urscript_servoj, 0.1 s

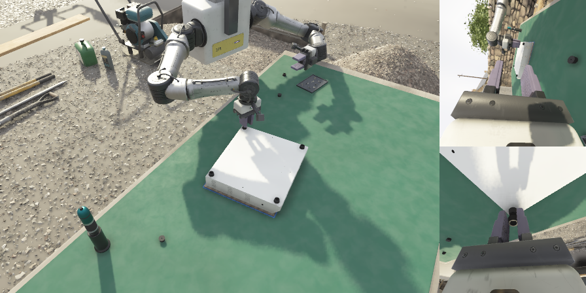R joints 84 52 -78 100 88 -98 54, 536 -292 102, -1 0 -100, -11 -99 0, 18. L joints 44 58 -49 121 146 -39 18, 426 127 159, 1 -100 0, 0 0 -100, 36. Torso joints 154. Base. Camera 1185 -962 878, -55 45 -70, 64 77 -1
servoj([1.4693, 0.9012, -1.3637, 1.7395, 1.5314, -1.7094, 0.9367]) # right
rq_move(207) # right
servoj([0.7621, 1.0048, -0.8522, 2.1084, 2.5420, -0.6735, 0.3174]) # left
rq_move(156) # left
set_torso([0.154])
set_base([0.000, 0.000, 0.0000])

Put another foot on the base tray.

servoj([1.4666, 0.9282, -1.3554, 1.6233, 1.5119, -1.7076, 0.8700]) # right
rq_move(255) # right
servoj([0.7618, 1.0050, -0.8513, 2.1091, 2.5431, -0.6733, 0.3169]) # left
